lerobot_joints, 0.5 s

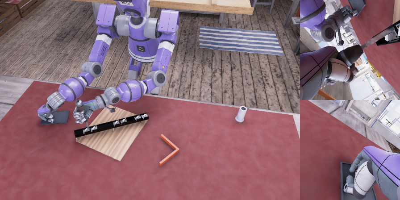R joints 86 2 27 42 -58 -86 79, 624 -417 1, 1 -2 -100, -15 -99 2, 4, tips 17 33 106, 18 60 108, 6 43 74, -10 41 66. L joints 85 -1 -48 63 46 -21 -97, 730 -152 175, 98 -16 -14, 17 98 6, 0, tips 36 -63 103, 20 -36 70, 5 -35 69, -9 -32 64. Torso joints 356. Base. Camera 1408 366 1082, -70 -16 -70, -21 98 -1
{"right_j1.pos": 86.4, "right_j2.pos": 2.4, "right_j3.pos": 27.3, "right_j4.pos": 42.1, "right_j5.pos": -58.0, "right_j6.pos": -85.9, "right_j7.pos": 79.2, "right_grip.pos": 4, "right_thumb_x.pos": 17.3, "right_thumb_y.pos": 33.3, "right_thumb_z.pos": 105.9, "right_index_x.pos": 18.1, "right_index_y.pos": 60.3, "right_index_z.pos": 107.7, "right_middle_x.pos": 6.3, "right_middle_y.pos": 43.5, "right_middle_z.pos": 74.4, "right_ring_x.pos": -9.8, "right_ring_y.pos": 40.7, "right_ring_z.pos": 66.2, "left_j1.pos": 84.8, "left_j2.pos": -1.1, "left_j3.pos": -48.5, "left_j4.pos": 62.9, "left_j5.pos": 46.0, "left_j6.pos": -20.9, "left_j7.pos": -96.7, "left_grip.pos": 0, "left_thumb_x.pos": 35.5, "left_thumb_y.pos": -63.2, "left_thumb_z.pos": 103.0, "left_index_x.pos": 19.8, "left_index_y.pos": -35.9, "left_index_z.pos": 70.2, "left_middle_x.pos": 5.4, "left_middle_y.pos": -35.2, "left_middle_z.pos": 69.3, "left_ring_x.pos": -9.5, "left_ring_y.pos": -31.7, "left_ring_z.pos": 64.1, "t1.pos": 356.0, "forward.pos": 0.0, "left.pos": 0.0, "turn_left.pos": 0.0}

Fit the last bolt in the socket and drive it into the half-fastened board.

{"right_j1.pos": 86.5, "right_j2.pos": 2.6, "right_j3.pos": 27.3, "right_j4.pos": 41.2, "right_j5.pos": -58.0, "right_j6.pos": -85.4, "right_j7.pos": 79.8, "right_grip.pos": 4, "right_thumb_x.pos": 17.4, "right_thumb_y.pos": 33.1, "right_thumb_z.pos": 106.0, "right_index_x.pos": 17.9, "right_index_y.pos": 60.4, "right_index_z.pos": 107.8, "right_middle_x.pos": 6.3, "right_middle_y.pos": 43.5, "right_middle_z.pos": 74.5, "right_ring_x.pos": -9.8, "right_ring_y.pos": 40.7, "right_ring_z.pos": 66.3, "left_j1.pos": 84.5, "left_j2.pos": -1.1, "left_j3.pos": -48.8, "left_j4.pos": 62.5, "left_j5.pos": 46.1, "left_j6.pos": -20.2, "left_j7.pos": -97.1, "left_grip.pos": 0, "left_thumb_x.pos": 34.4, "left_thumb_y.pos": -65.6, "left_thumb_z.pos": 101.7, "left_index_x.pos": 21.6, "left_index_y.pos": -44.0, "left_index_z.pos": 56.2, "left_middle_x.pos": 5.6, "left_middle_y.pos": -43.2, "left_middle_z.pos": 57.9, "left_ring_x.pos": -10.8, "left_ring_y.pos": -43.8, "left_ring_z.pos": 54.2, "t1.pos": 355.9, "forward.pos": 0.1, "left.pos": -0.1, "turn_left.pos": 0.0}
